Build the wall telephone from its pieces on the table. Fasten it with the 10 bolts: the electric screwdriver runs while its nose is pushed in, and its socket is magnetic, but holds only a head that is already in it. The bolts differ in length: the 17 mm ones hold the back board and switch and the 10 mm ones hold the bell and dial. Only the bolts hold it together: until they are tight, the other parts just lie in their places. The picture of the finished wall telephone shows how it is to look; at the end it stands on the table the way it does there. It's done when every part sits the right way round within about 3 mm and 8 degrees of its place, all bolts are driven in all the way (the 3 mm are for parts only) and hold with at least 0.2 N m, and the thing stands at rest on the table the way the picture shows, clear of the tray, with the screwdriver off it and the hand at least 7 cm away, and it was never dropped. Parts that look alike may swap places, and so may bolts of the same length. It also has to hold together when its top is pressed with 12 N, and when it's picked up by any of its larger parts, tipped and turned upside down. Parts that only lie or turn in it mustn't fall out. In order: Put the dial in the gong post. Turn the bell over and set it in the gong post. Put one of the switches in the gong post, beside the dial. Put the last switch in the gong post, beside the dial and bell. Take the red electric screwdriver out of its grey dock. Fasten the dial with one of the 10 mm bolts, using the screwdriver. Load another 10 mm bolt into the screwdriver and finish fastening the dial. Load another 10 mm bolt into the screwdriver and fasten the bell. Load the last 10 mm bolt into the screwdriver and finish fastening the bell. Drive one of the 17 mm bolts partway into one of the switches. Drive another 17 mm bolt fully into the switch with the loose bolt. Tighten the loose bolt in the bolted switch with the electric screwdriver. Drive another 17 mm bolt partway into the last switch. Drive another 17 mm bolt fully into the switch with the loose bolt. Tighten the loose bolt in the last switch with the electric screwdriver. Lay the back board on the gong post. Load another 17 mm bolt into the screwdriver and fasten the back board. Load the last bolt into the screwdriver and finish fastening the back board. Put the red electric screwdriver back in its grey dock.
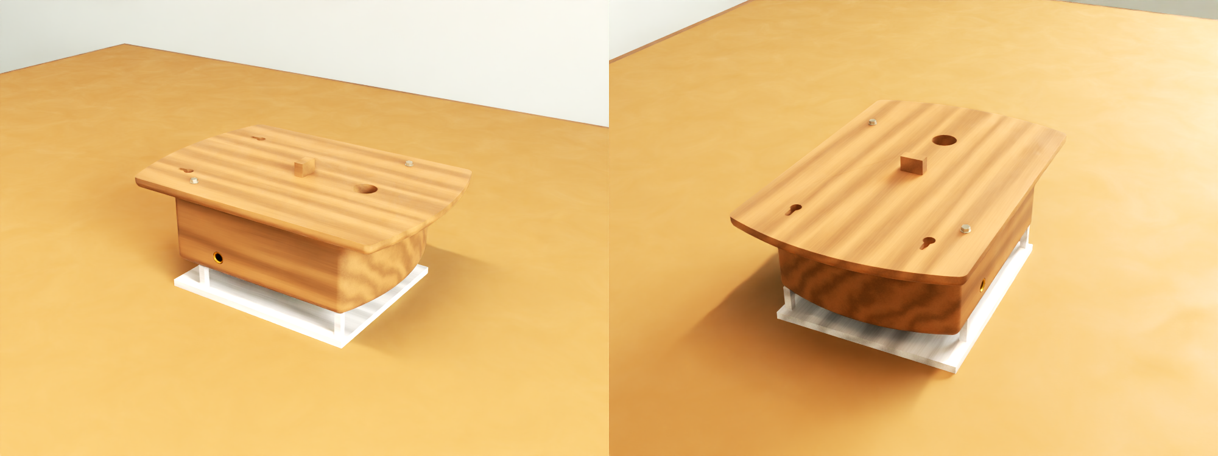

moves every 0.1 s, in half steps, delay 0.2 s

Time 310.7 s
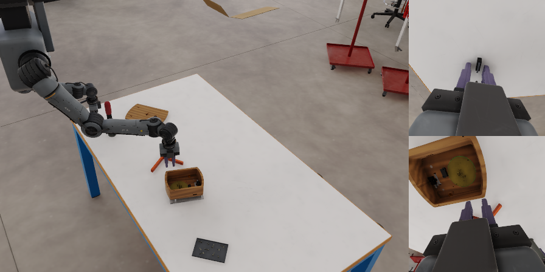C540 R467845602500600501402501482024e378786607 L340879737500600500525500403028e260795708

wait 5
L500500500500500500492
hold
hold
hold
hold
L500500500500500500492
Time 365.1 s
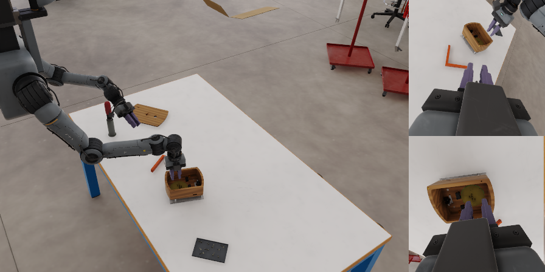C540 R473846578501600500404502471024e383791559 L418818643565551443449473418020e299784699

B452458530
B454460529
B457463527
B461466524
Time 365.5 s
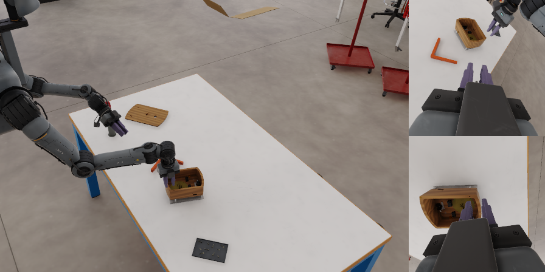C540 R467846566501600501408501462024e379791540 L406818626570551450458473414020e282784671

B466471521
B471476518
B477481514
B483486510
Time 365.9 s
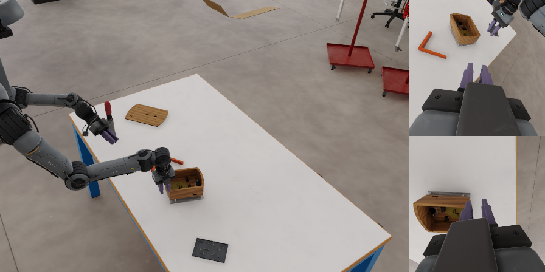C540 R463846557501600501411502455024e377791525 L398818612574551455464473411020e271784649

B490492506
B496497503
hold
hold
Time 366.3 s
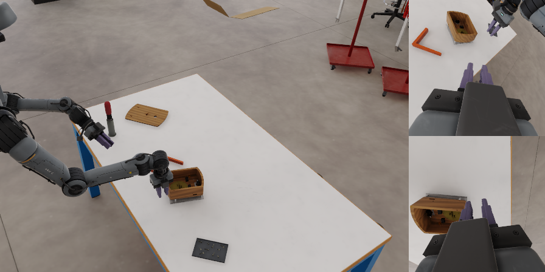C540 R461846553501600501412502452024e377791520 L395818606575551457466473410020e268784642

hold
hold
hold
hold
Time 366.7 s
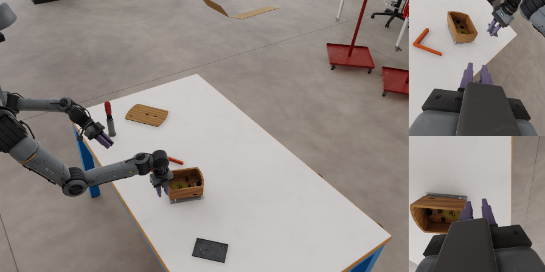C540 R461846554501600501412502452024e376791521 L395818607575551457466473410020e268784643

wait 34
L501500504500498500511
L503498517500492500500
L506494536500484498521
L510488557498472498500
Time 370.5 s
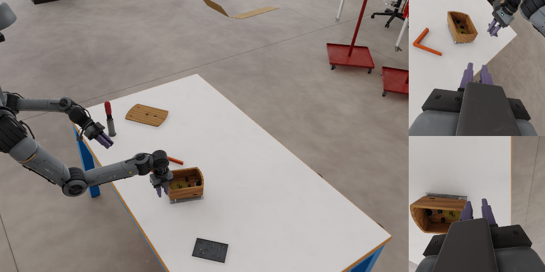C540 R461846554501600501412502452024e376791521 L395818608575551458468473409020e268785642

L513482574498462498531
L516478590499454496500
L516476601499450496514
L517476605499448496500
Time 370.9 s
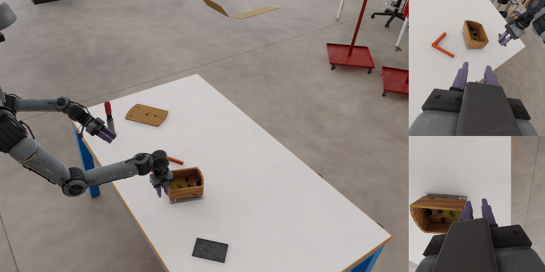C540 R461846554501600501412502452024e376791521 L397814621584549477490473404051e263786641

L515476605499448496506
L512480602498448498500
L504484598498448502500e518502491
L493490590495450507500
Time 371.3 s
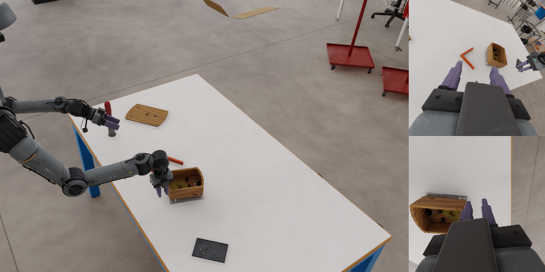C540 R461846554501600501412502452024e376791521 L400809645588547510526471408067e263789638

L481496582492452513500
L466504573488454520500
L457510567485458526500
L454514561483458527500
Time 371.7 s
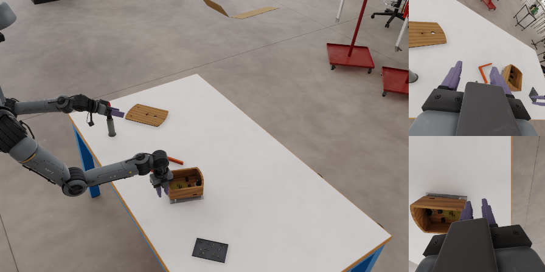C540 R461846554501600501412502452024e376791521 L398808664575554538560470426067e268788637

L453514558481458527500
L453514556480458529500
L451514554480458529500
L449514554480460529500
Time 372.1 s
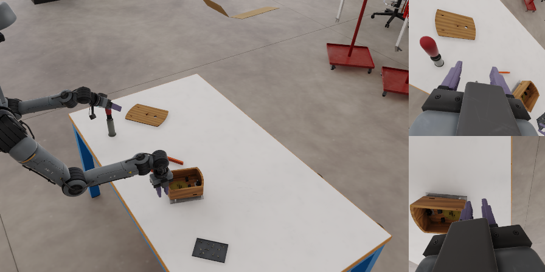C540 R461846554501600501412502452024e376791521 L387811678548573549585476453067e275787635

L448512549480462529500
L456510541483466525500
L466508532488472520500
L476504522491480515500
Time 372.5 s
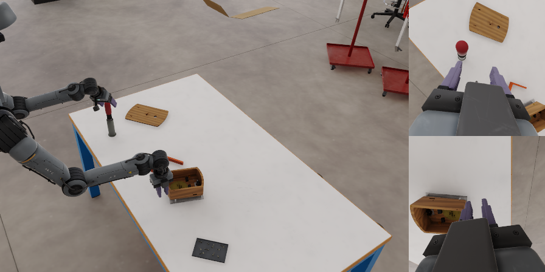C540 R461846554501600501412502452024e376791521 L376814689516587546598491483067e284783637

L486502512494488509500
L495502505
L498502502
L500500500500500500500
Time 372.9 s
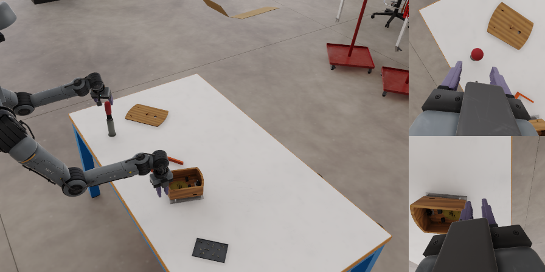C540 R461846554501600501412502452024e376791521 L372815693501591542600500497067e287780638

hold
hold
hold
hold
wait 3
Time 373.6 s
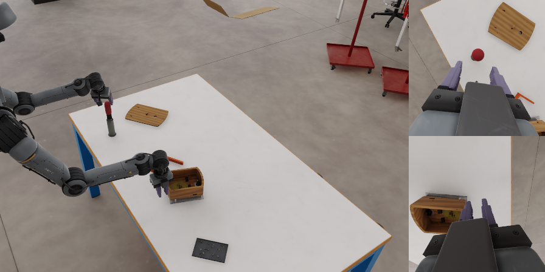C540 R461846554501600501412502452024e376791521 L372815693501591542600500497067e287780638

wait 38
L500502502
L499506504
L500514510500500500497
L501528516
L500538520502500500490
L500546524
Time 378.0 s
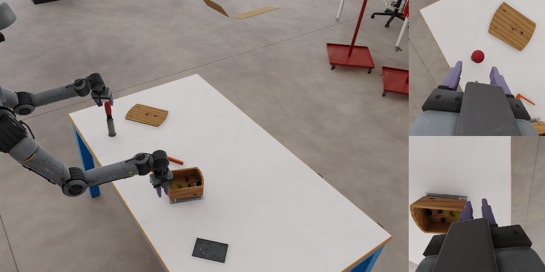C540 R461846554501600501412502452024e376791521 L372818696501591542600500497067e288780638

L501552527
L503554525
L504550523
L503540519
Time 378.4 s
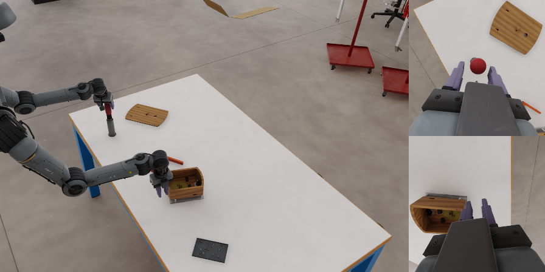C540 R461846554501600501412502452024e376791521 L372830701501590543600501497057e290778639

L500528512
L499518508500500500505
L499512504
hold
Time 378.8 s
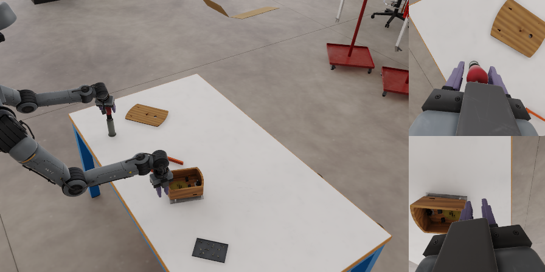C540 R461846554501600501412502452024e376791521 L372837704501590543600501497057e292777639

hold
hold
L500500500500500500497
hold
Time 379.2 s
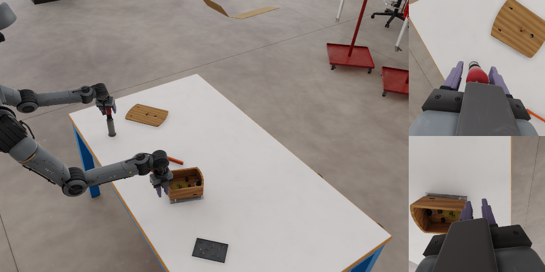C540 R461846554501600501412502452024e376791521 L372837705501590543600501497062e292777639

hold
L500500500500500500507
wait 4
L500500500500500500460
L500500500500500500460
L500500500500500498460
L500500500500500498460
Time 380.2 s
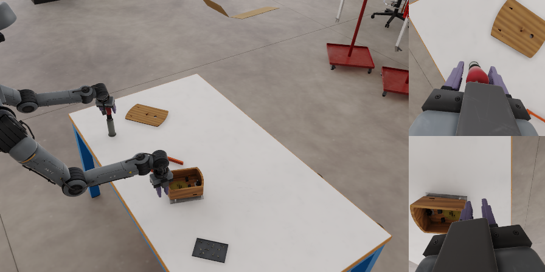C540 R461846554501600501412502452024e376791521 L372837705501590543600501497059e292777639

L498500500500500500461
L500496500
L498488500
L498470500
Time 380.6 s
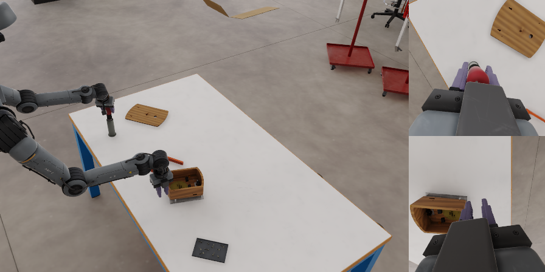C540 R461846554501600501412502452024e376791521 L372837705502590543600500497040e292777639

L500454502
L502438502
L502426502
L500418502
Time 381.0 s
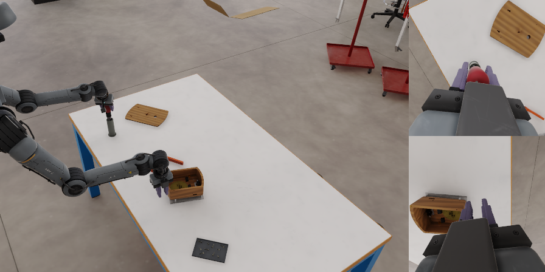C540 R461846554501600501412502452024e376791521 L372830705501590543600500497040e290777640

L500416502
L500422502
L500434502
L502452500
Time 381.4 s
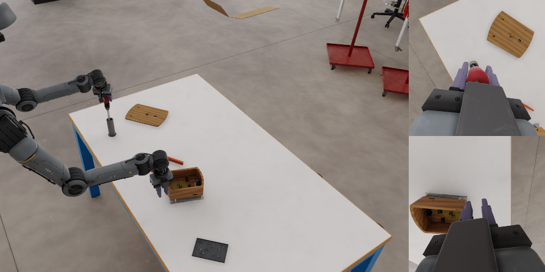C540 R461846554501600501412502452024e376791521 L372812705502590543600500497040e290776642

L502470500
L500486500
hold
hold
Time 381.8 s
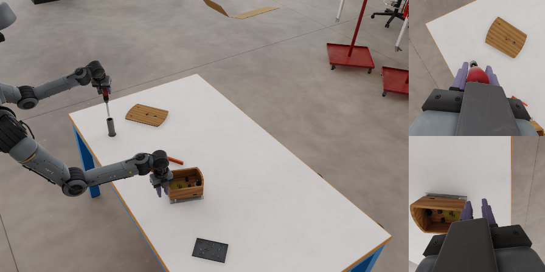C540 R461846554501600501412502452024e376791521 L372804705501590543600500497040e291774643

hold
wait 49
L502498490500504500500
L502498478502508498500
L503500460503514496500
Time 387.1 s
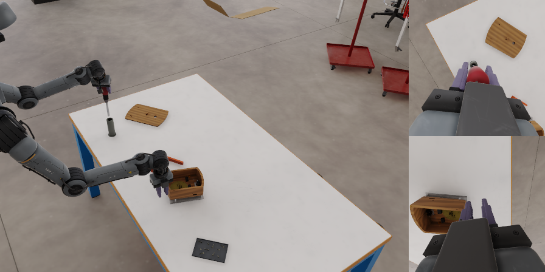C540 R461846554501600501412502452024e376791521 L372803705502590543600500497040e291775643

L505500442505520497500
L508500422505528495500
L511500406505532493500
L510498400507534493500
